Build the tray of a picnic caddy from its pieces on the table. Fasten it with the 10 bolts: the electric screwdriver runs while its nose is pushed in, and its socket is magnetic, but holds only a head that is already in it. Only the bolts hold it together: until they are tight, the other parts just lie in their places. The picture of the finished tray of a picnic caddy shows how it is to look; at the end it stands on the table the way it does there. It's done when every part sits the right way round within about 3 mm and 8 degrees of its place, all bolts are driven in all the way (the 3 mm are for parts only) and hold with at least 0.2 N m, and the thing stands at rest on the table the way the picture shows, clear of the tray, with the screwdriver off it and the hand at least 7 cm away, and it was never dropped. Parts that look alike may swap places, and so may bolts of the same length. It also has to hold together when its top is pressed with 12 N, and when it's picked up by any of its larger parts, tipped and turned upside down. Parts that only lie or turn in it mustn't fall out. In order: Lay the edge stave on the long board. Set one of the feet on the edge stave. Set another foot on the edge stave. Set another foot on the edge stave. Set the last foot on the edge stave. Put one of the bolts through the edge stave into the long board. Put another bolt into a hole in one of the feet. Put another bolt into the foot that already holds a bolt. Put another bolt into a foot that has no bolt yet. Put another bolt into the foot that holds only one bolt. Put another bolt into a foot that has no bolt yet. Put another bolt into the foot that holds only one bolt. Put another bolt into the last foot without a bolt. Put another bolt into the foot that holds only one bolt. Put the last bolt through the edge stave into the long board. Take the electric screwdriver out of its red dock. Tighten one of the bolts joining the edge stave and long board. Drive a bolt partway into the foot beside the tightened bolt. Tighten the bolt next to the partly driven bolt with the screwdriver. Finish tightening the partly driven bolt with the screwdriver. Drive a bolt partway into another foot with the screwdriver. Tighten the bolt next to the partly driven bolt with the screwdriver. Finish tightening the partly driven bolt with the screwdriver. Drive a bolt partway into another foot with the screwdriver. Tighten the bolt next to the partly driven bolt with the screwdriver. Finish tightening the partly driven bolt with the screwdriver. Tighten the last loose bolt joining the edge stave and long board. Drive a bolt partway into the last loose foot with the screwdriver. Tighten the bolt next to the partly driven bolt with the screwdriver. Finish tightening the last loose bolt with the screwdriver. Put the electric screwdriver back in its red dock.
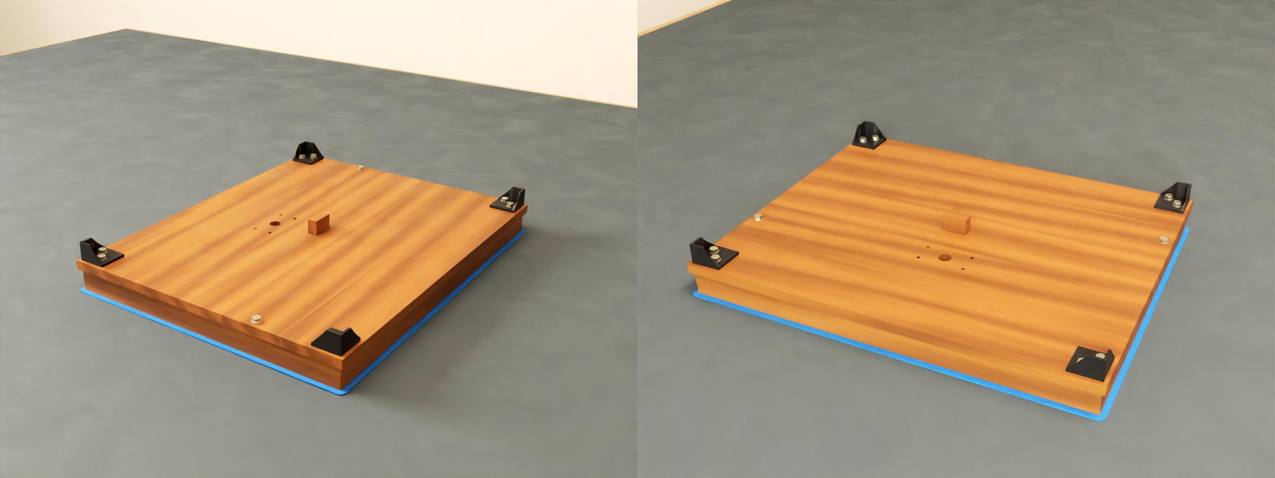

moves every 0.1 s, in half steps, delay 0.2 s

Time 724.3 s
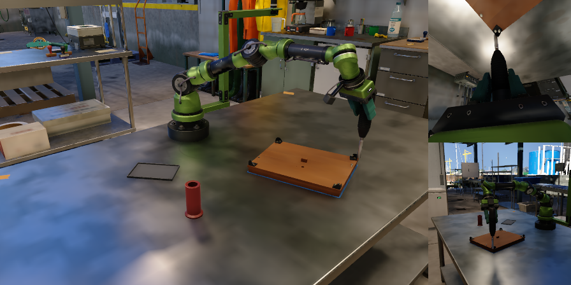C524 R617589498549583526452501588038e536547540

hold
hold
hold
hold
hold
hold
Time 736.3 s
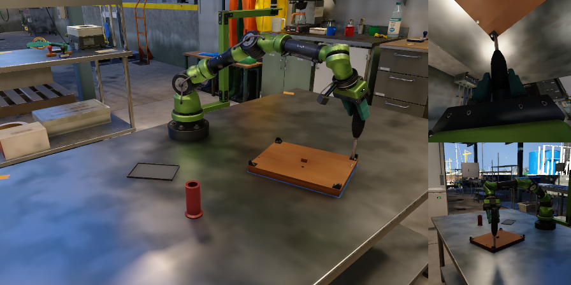C524 R613590500549583526452501588038e535541545

hold
hold
hold
hold
R502510500
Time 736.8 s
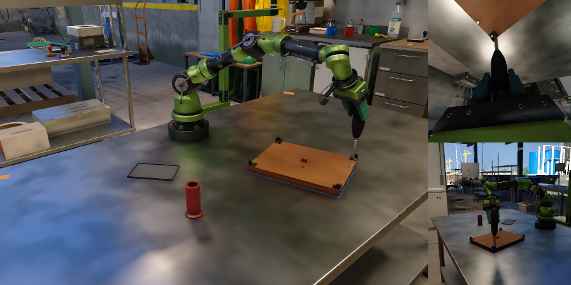C524 R613590500549583526452501588038e535541545

hold
hold
hold
hold
R500510500
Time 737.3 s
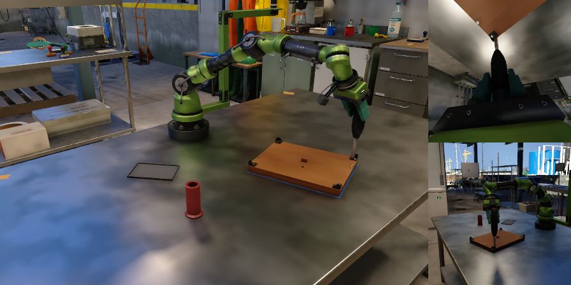C524 R613590500549583526452501588038e535542545

hold
hold
hold
R502510500
hold
